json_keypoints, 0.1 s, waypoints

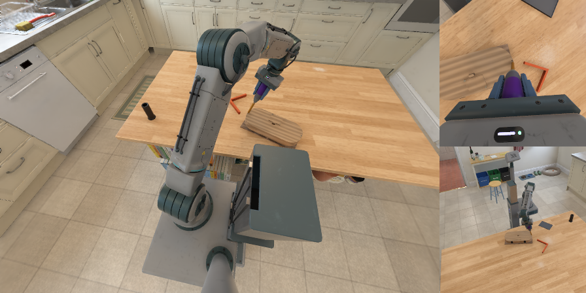R -151 -538 192, 24 0 -97, 84 -50 20, 34. Base. Head -80 58. Camera -65 82 668, 9 -52 -85, -99 -17 0
{"arm": {"points": [-179.8, -538.6, 308.5, -174.1, -524.3, 186.4, -128.4, -551.7, 197.5]}, "base": [0.0, 0.0, 0.000], "head": [-1.397, 1.014]}

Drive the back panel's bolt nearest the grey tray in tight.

{"arm": {"points": [-196.2, -540.6, 337.2, -195.7, -529.3, 215.8, -158.2, -551.0, 221.8]}, "head": [-1.395, 1.014]}
